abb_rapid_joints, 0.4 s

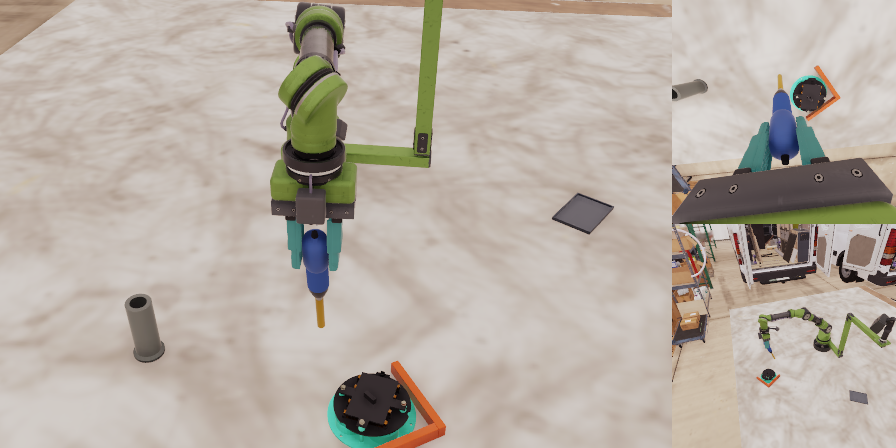R joints -14 42 -10 44 -31 113 -33, 532 92 257, 2 -1 -100, -5 100 -1, 35. Camera 1184 208 787, -80 -11 -59, -13 99 0
MoveAbsJ [-14.2,42.3,-10.0,44.3,-30.8,113.4,-32.9], vmax, fine, tool0;
g_MoveTo 34.6;

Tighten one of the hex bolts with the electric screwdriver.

MoveAbsJ [-15.8,34.8,-5.0,60.1,-20.9,84.4,-29.6], vmax, fine, tool0;
g_MoveTo 0.0;
